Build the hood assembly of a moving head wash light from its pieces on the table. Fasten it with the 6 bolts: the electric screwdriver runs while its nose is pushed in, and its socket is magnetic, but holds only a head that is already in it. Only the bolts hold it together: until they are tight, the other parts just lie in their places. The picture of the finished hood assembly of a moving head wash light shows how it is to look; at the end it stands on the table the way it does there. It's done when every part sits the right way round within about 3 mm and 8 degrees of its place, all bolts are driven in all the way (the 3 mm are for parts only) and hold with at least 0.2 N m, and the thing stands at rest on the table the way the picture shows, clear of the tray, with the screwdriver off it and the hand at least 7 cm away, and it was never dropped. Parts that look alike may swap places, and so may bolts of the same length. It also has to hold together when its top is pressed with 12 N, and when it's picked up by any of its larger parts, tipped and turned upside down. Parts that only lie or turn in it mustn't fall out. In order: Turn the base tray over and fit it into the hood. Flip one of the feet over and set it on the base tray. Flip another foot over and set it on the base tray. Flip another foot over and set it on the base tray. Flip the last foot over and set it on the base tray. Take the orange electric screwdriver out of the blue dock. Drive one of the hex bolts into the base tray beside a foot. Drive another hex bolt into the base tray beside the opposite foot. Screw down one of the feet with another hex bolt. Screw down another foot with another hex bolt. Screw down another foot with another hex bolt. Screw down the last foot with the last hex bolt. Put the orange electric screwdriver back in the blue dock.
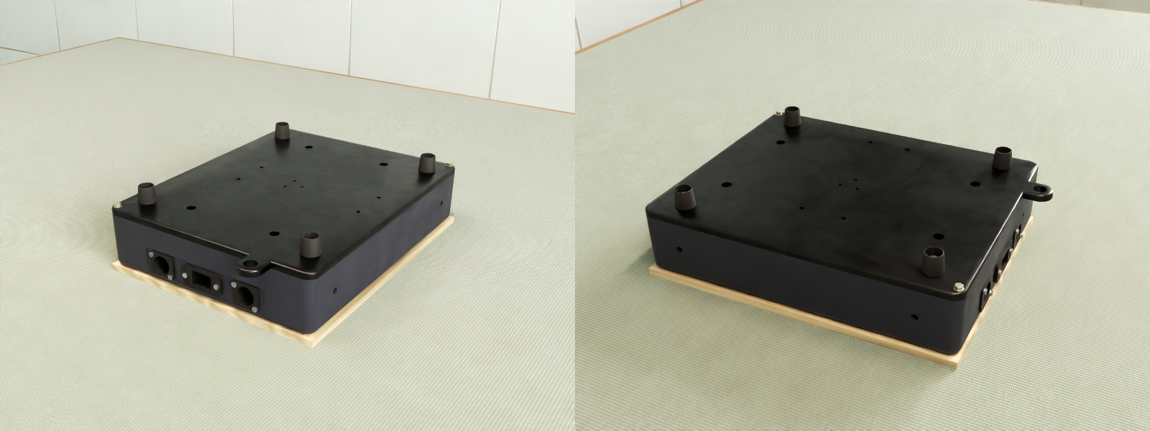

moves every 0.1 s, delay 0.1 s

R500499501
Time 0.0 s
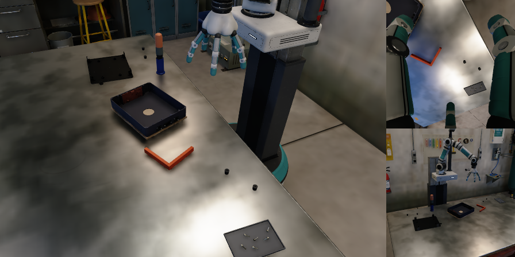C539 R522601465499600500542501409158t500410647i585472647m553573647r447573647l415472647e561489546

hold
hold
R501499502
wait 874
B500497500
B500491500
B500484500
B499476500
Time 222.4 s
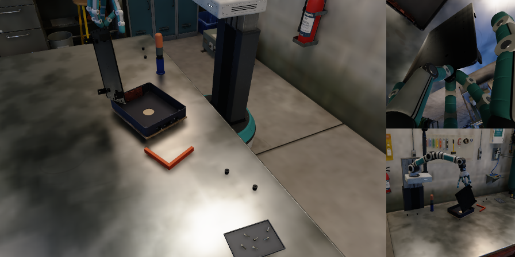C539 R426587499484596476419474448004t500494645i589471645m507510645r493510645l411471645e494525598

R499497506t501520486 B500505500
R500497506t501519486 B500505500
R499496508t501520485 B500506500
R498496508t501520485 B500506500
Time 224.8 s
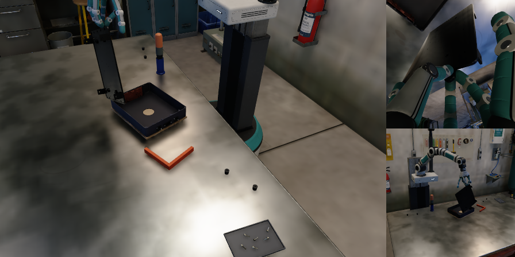C539 R426587499484596476419474448004t500494645i589471645m507510645r492510645l411471645e503512589

R495497514t501520486 B501514500
R495498514t501519486 B500514500
R496496515t501520486 B500514500
R497496515t501520485 B500514501
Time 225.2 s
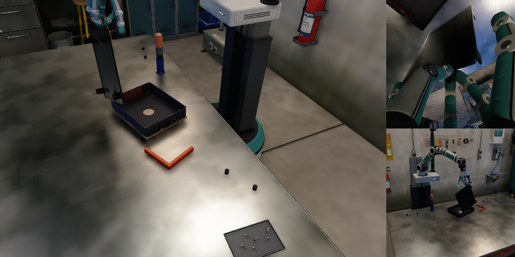C539 R426587498484596476419474448004t500494645i589471645m507510645r492510645l411471645e505510587

R495496516t501520485 B500515500
R494498515t501520486 B500515500
R494497515t501519486 B500515500
R495496516t501519486 B500516500
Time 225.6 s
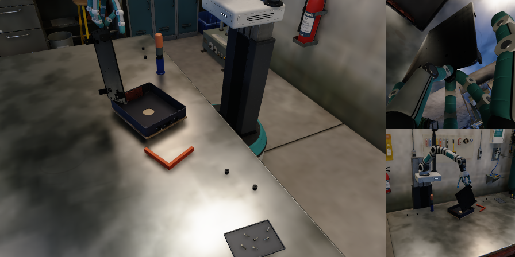C539 R426587498484596476419474448004t500494645i589471645m507510645r492510645l411471645e508508584

R495496517t501519486 B500516500
R495497516t501520486m497482489 B500516500
R494498516t501520486 B500516500
R494497517t501520486 B500516500
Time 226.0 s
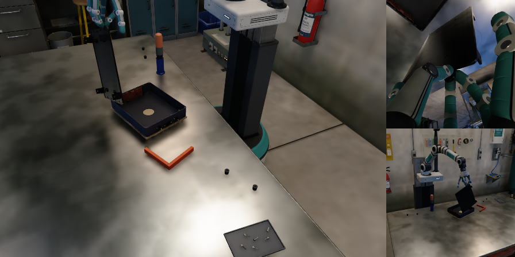C539 R426587498484596476419474448004t500494645i589471645m507510645r492510645l411471645e510506580

R495496516t501519486 B500516500
R495496517t501519486 B500517500
R494497518t501520486 B500517500
R494497517t501520486 B500517500
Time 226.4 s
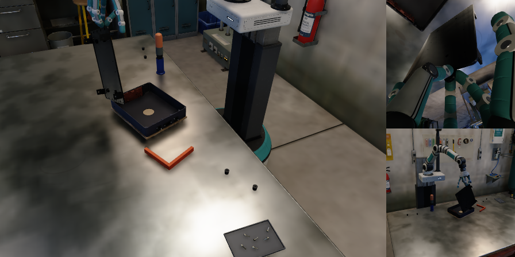C539 R426587498484596476419474448004t500494645i589471645m507510645r492510645l411471645e513504577

R494497517t501520486 B500517500
R494497518t501520486 B500518500
R494497517t501520486 B500518500
R494497517t501520486 B500518500
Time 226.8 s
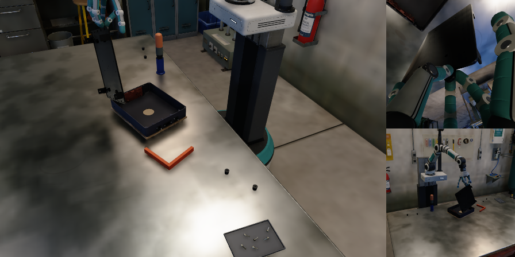C539 R426587498484596476419474448004t500494645i589471645m507510645r492510645l411471645e515503573

R494497518t501520486 B500517500
R494497518t501520486 B500518500
R494497519t501521485 B500518500
R494497518t501520485 B500518500
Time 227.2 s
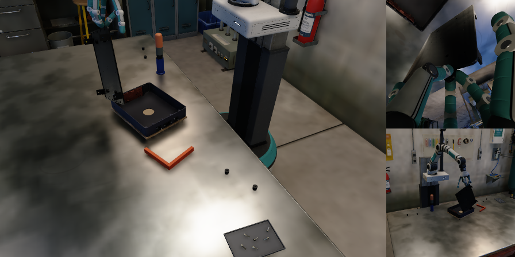C539 R426587498484596476419474448004t500494645i589471645m507510645r492510645l411471645e518502569

R494497518t501520486 B500518500
R493497519t501520486 B500518500
R494497518t501520486 B500518500
R494497518t501520486 B500518501
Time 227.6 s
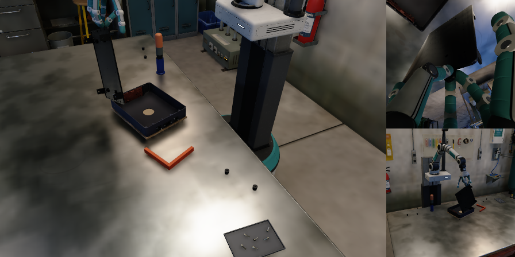C539 R426587498484596476419474448004t500494645i589471645m507510645r492510645l411471645e521501565

R494497518t501521485 B500518500
R494497518t501521485 B500519500
R493497519t501520486 B500519500
R494497518t501520486 B500518500
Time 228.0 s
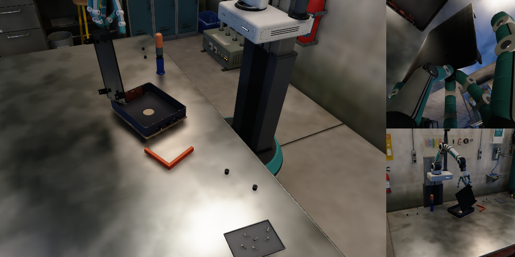C539 R427587498484596476419474448004t500494645i589471645m507510645r492510645l411471645e522501562

R494497518t501520486 B501518500
R494497519t501520485 B501518500
R494497518t501521485 B500518500
R494497518t501521485 B500518500
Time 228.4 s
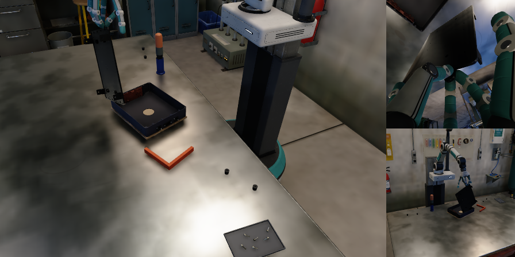C539 R426588498484596476419474448004t500494645i589471645m507510645r492510645l411471645e525500556

R494496518t501520486 B500518500
R493497518t501520486 B500518500
R493497518t501520486 B500518500
R494497517t501520486 B500518500
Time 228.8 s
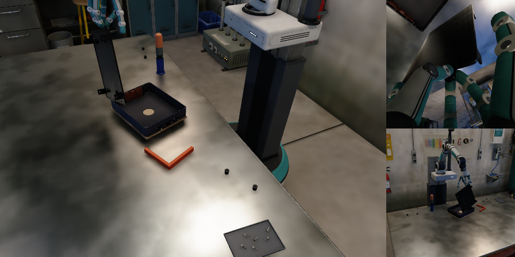C539 R427587498484596476419474448004t500494645i589471645m507510645r492510645l411471645e527501551

R494497517t501521485 B500518500
R494497518t501521485 B500518500
R494497518t501520485 B500518500
R494497518t501520486 B500518500
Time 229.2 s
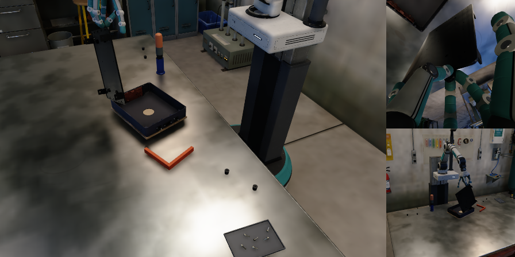C539 R427587498484596476419474448004t500494645i589471645m507510645r492510645l411471645e529501548

R494497517t501520486 B500517500
R494497517t501520486 B500517500
R495498517t501520485 B500517501
R495497516t501521485 B500517500
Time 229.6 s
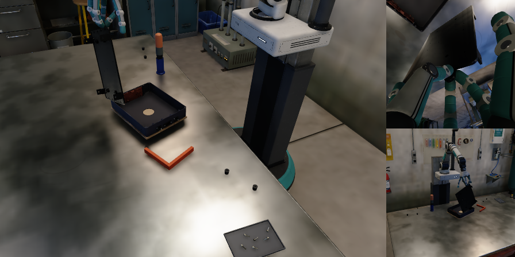C539 R427587498484596476419474448004t500494645i589471645m507510645r492510645l411471645e531501542

R495497516t501521485 B500517500
R494497516t501520486 B500517500
R494497516t501520486 B500516500
R494497516t501520486 B500516500
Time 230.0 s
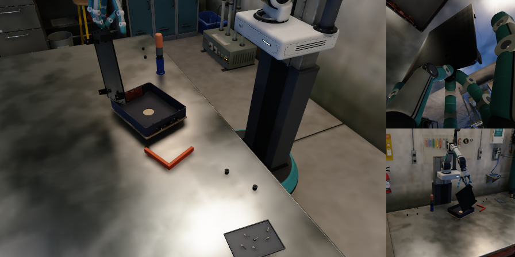C539 R427587497484596476419474448004t500494645i589471645m507510645r492510645l411471645e532502539

R495498516t501521485 B500516500
R495498516t501521485 B500516500
R495497515t501521485 B500515500
R495496515t501520485 B500515500
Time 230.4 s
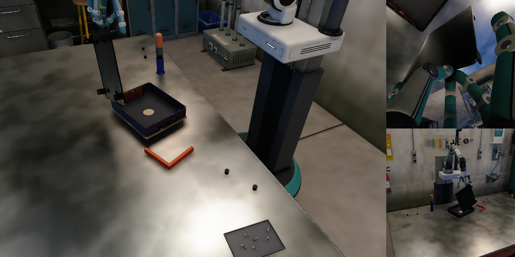C539 R427587497485596476419474448004t500494645i589471645m507510645r492510645l411471645e533502535

R495497515t501520486 B500515500
R496497514t501520486 B500515500
R496498513t501520485 B501514500
R496497514t501521485 B501514500
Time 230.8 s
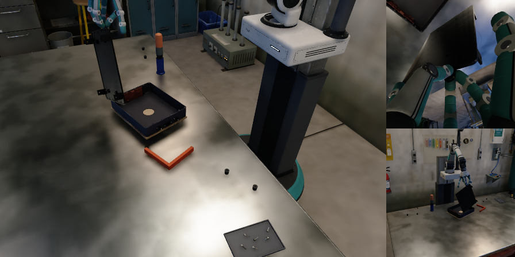C539 R427587497484596477419474448004t500494645i589471645m507509645r492510645l411471645e534503530

R495498514t501521485 B500514500
R496497513t501520485 B500514500
R497496513t501520486 B500513500
R496496513t501520485 B500513500
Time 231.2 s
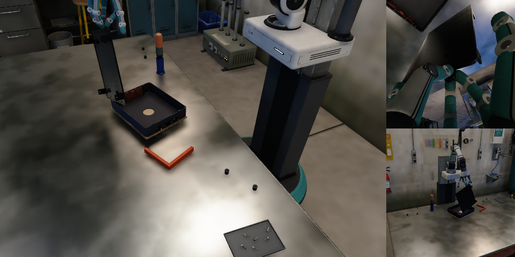C539 R427587497485596477419474448004t500494645i589471645m507510645r492510645l411471645e535504526

R496498513t501520485 B500513500
R496498512t501521485 B500512500
R496497511t501520485 B500512500
R497497511t501520486r503484491 B500512500
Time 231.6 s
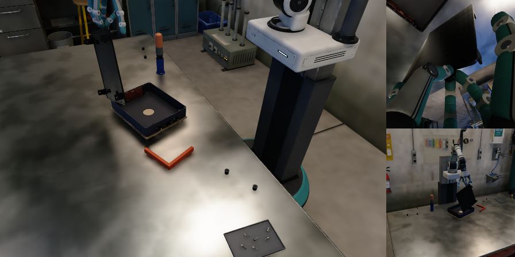C539 R427587497485596477419474448004t500494645i589471645m507510645r492510645l411471645e536505524

R497497511t501520486 B500511500
R497497510t501520486 B500511501
R497497511t501521485 B500511501
R498497510t501521485 B500510500
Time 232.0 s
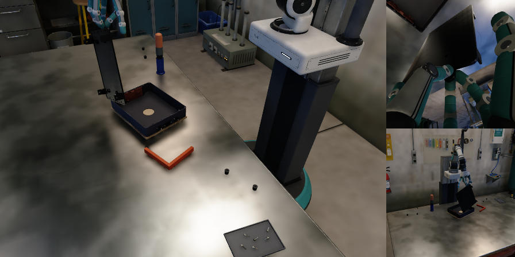C539 R427587497485596477419474448004t500494645i589471645m507510645r492510645l411471645e536507520

R498497510t501521485 B500510500
R497497510t501521485 B500510500
R497497509t501521485 B500509500
R498497508t501521485 B500508500
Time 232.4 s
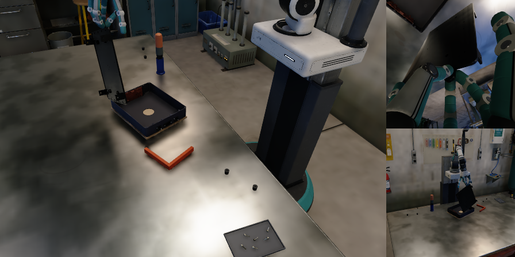C539 R427587497485596477419474448004t500494645i589471645m507510645r492510645l411471645e537508518

R498497509t501521485 B500508500
R498497508t501521485 B500508500
R498497507t501521485 B500508500
R499498506t501521485 B500508500
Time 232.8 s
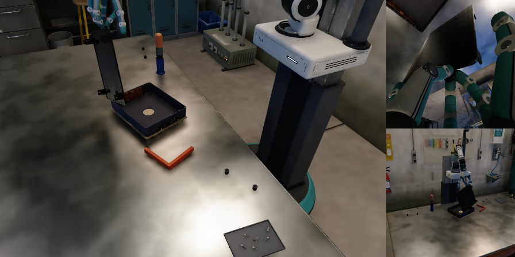C539 R427587497485596477419474448004t500494645i589471645m507510645r492510645l411471645e537509516

R499498507t501521485 B500507500
R499497507t501521485 B500506500
R499497507t501521485r504484490 B500506500
R499497506t501521485 B500506500
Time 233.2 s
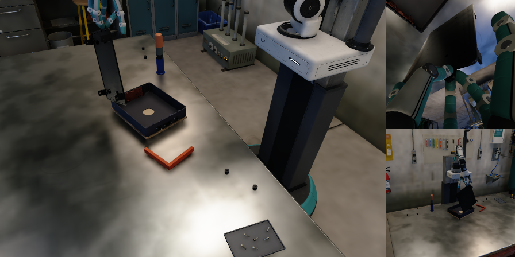C539 R427587497485596477419474448004t500494645i589471645m507510645r492510645l411471645e537510514

R500497505t501521485 B500505500
R500497504t501521485 B500504500
R500497505t501521485 B500504500
R500497504t501521485 B500504500
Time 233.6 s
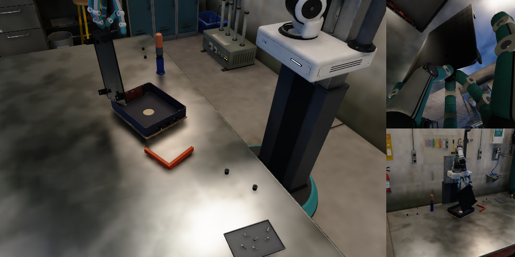C539 R427587497485596477419474448004t500494645i589471645m507510645r492510645l411471645e538510513

R500497503t501521485 B500504500
R500497502t501521485 B500503500
R500497503t501521485 B500503500
R500497503t501521485
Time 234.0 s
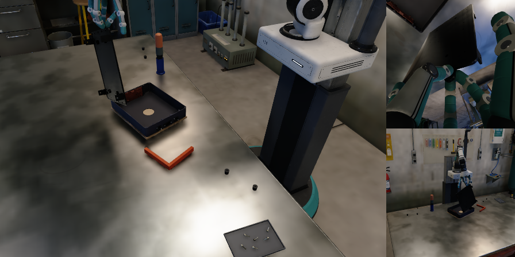C539 R427587497485596477419474448004t500494645i589471645m508510645r492510645l411471645e538511512

Rt501521485 B500502500
R501497502t501521485
Rt501521485
Rt501521485
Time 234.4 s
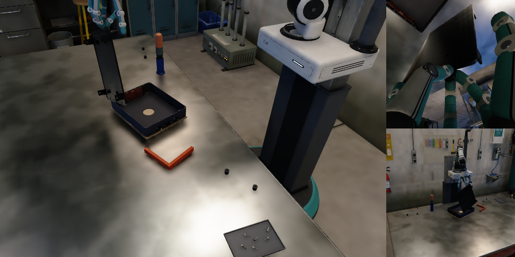C539 R427587497485596477419474448004t500494645i589471645m507510645r492510645l411471645e538511512

Rt501521485
Rt501521485
Rt501521485
Rt501521485
Rt501521485
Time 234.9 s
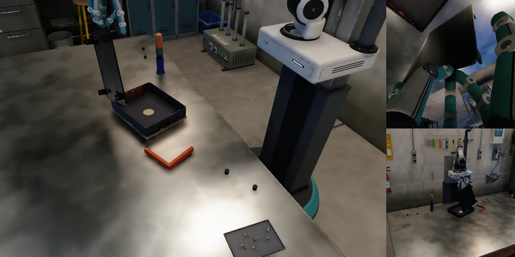C539 R427587497485596477419474448004t500494645i589471645m508510645r492510645l411471645e538511512

Rt501521485
Rt501521485
Rt501521485
hold
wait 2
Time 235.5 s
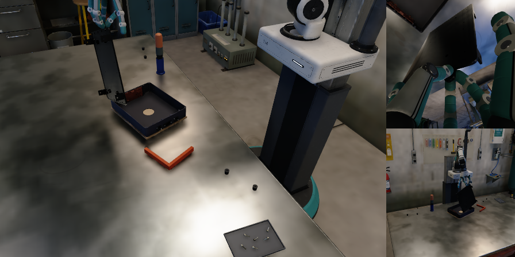C539 R427587497485596477419474448004t500494645i589471645m508510645r492510645l411471645e538511512

hold
hold
hold
hold
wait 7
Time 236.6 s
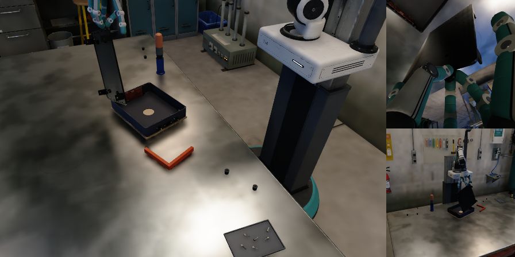C539 R427587497485596477419474448004t500494645i589471645m508510645r492510645l411471645e538511512

hold
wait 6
Rm497483490
hold
hold
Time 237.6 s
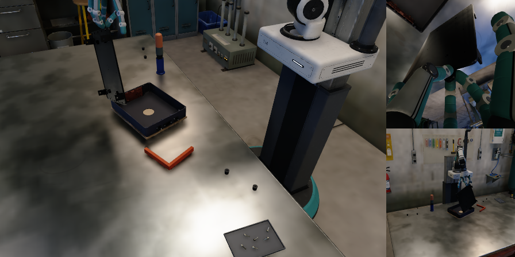C539 R427587497485596477419474448004t500494645i589471645m507510645r492510645l411471645e538511512

hold
hold
hold
hold
hold
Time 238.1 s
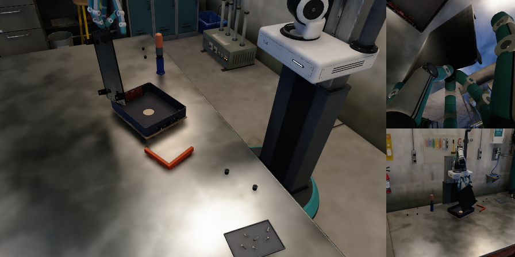C539 R427587497485596477419474448004t500494645i589471645m508510645r492510645l411471645e538511512

hold
hold
hold
hold
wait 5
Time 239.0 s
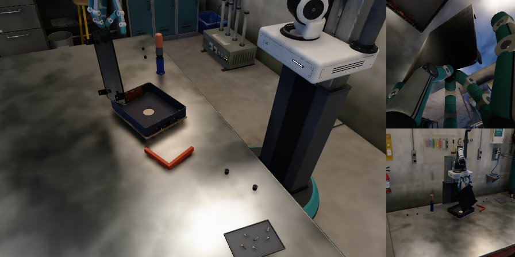C539 R427587497485596477419474448004t500494645i589471645m508510645r492510645l411471645e538511512

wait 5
R501497501500499501500
R501497502501498501500
R501497503502496501500
R501497503502495501500
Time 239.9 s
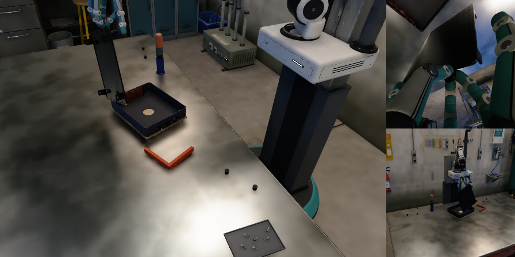C539 R427587497485596477420474446004t500494645i589471645m507510645r492510645l411471645e538511512

R501497503502493502500
R501497505504491502500
R501497506505489502500
R500498507506487503500
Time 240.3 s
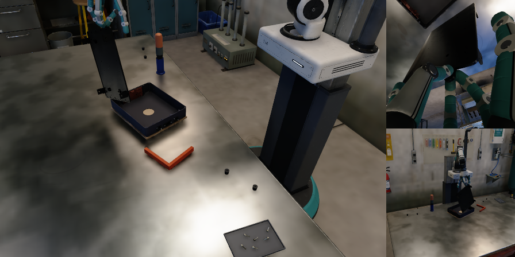C539 R427587499485597481429476434004t500494645i589471645m507510645r492510645l411471645e537512512

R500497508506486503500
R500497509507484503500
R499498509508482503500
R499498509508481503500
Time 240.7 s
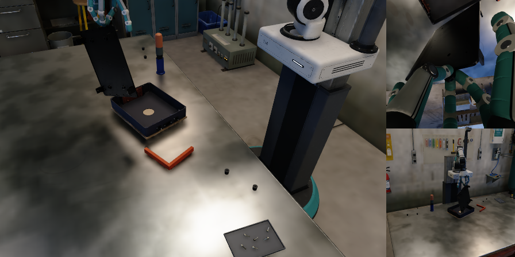C539 R426588503485598487445481419004t500494645i589471645m507510645r492510645l411471645e537512512

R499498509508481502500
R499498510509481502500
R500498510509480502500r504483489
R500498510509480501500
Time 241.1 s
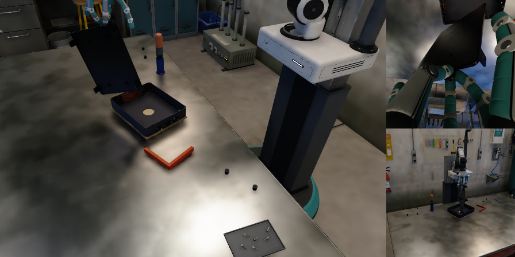C539 R425588507485599496474492404004t500493646i589471645m508509645r493509645l411471645e535514511

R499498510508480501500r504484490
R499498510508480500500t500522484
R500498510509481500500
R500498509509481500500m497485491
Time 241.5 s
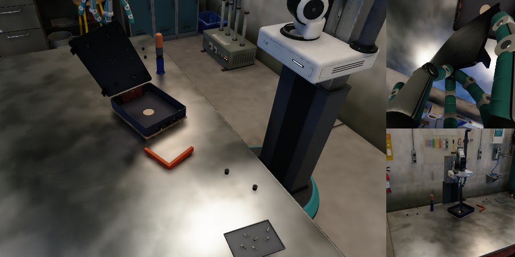C539 R424588512486599504503504400004t500493646i589471645m508508645r493509645l411471645e534515511

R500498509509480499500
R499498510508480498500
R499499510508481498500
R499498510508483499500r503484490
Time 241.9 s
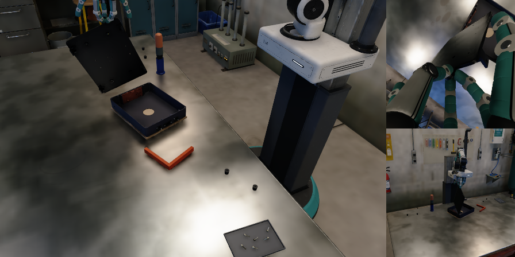C539 R423589516486598512532516407004t500493646i589471645m508508645r493509644l411471645e533516511

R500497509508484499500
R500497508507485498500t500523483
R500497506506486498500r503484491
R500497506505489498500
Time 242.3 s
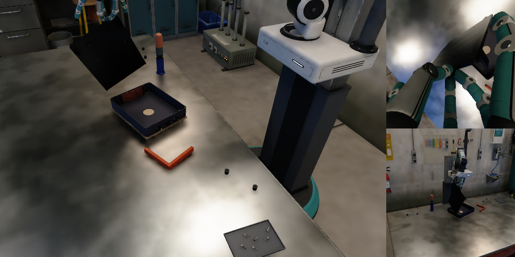C539 R422589520485597518553523418004t500493646i589471645m508508645r493509644l411471645e533517511

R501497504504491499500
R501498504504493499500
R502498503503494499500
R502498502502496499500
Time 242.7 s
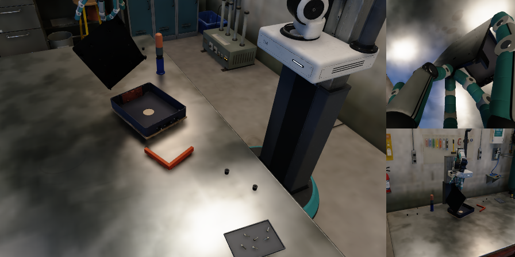C539 R422589522485597521562526426004t500493646i589471645m508509645r493509644l411471645e533517511

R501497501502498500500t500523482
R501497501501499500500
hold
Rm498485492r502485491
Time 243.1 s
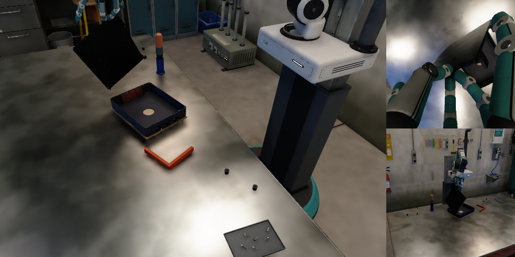C539 R422589522485596522564526428004t500493646i589471645m508509645r493509644l411471645e532517511

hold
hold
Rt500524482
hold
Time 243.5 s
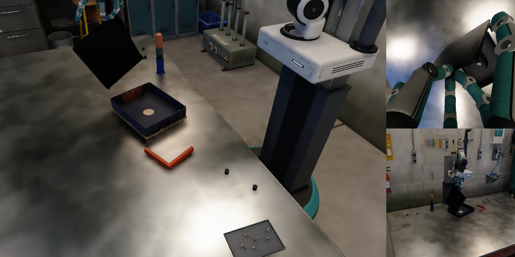C539 R422589522485596522564526428004t500493646i589471645m508509645r493509644l411471645e532517511

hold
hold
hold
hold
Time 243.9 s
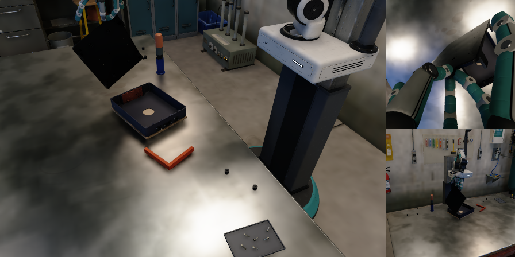C539 R422589522485596522564526428004t500493646i589471645m508509645r493509644l411471645e532517511

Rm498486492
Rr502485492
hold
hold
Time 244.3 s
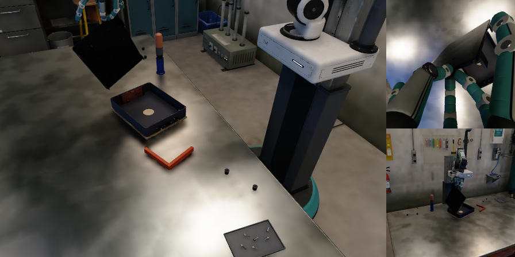C539 R422589522485596522564526428004t500493646i589471645m507509645r492509644l411471645e532517511

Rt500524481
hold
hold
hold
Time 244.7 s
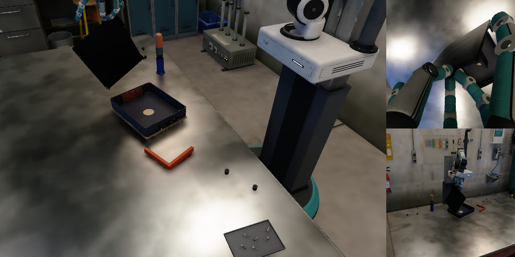C539 R422589522485596522564526428004t500493646i589471645m507509645r492509644l411471645e532517511

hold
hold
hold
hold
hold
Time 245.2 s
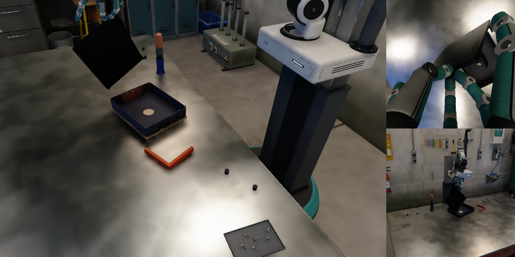C539 R422589522485596522564526428004t500493646i589471645m507509645r492509644l411471645e532517511

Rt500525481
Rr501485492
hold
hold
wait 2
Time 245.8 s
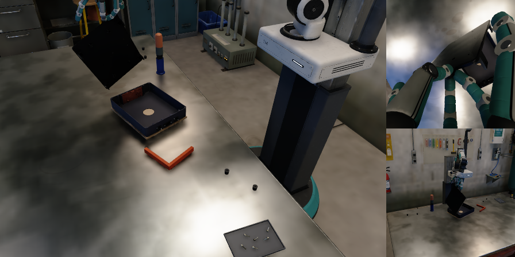C539 R422589522485596522564526428004t500493646i589471645m507509645r492509644l411471645e532517511

Rt500525480m499486492
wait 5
Rr501486493
hold
hold
hold
